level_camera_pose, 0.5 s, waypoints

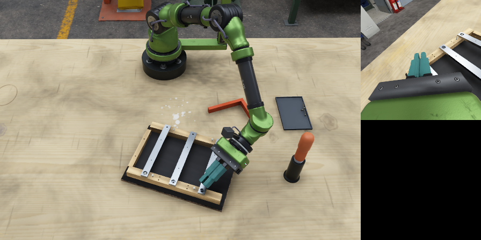R 71 899 535, -69 43 -59, -65 0 76, 5. Camera 983, 0 77 64, 100 0 0
R518725384431543441435500576005

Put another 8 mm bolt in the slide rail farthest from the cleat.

R515728382432543441435500576000
